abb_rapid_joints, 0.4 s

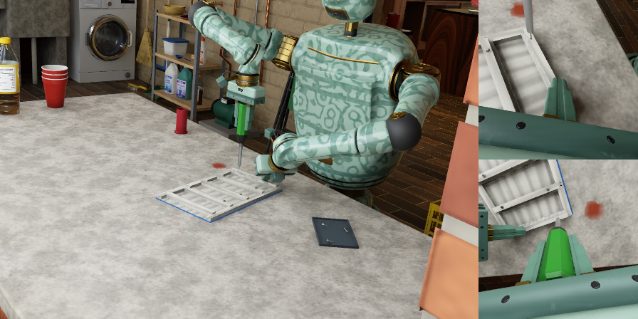R joints 129 36 -110 124 -102 90 -124, 415 -127 922, -1 0 -100, 0 -100 0, 31. L joints 94 28 -108 99 -63 50 -90, 408 -25 792, -38 -66 -65, -86 50 -1, 0. Torso joints 216. Base. Camera 1642 1023 1415, -69 -64 -34, -70 70 9
T_ROB_R: MoveAbsJ [128.6,35.7,-109.8,124.1,-101.7,89.6,-123.6], vmax, fine, tool0;
T_ROB_R: g_MoveTo 30.7;
T_ROB_L: MoveAbsJ [93.7,27.9,-107.8,98.9,-63.4,50.0,-90.2], vmax, fine, tool0;
T_ROB_L: g_MoveTo 0.0;
Set_torso [215.7];
Set_base [0.0,0.0,0.0];

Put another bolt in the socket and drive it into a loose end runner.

T_ROB_R: MoveAbsJ [128.5,35.8,-109.9,124.1,-101.8,89.5,-123.5], vmax, fine, tool0;
T_ROB_R: g_MoveTo 20.7;
T_ROB_L: MoveAbsJ [93.5,27.9,-107.9,98.6,-63.5,50.0,-90.3], vmax, fine, tool0;
Set_base [-0.1,0.0,0.0];
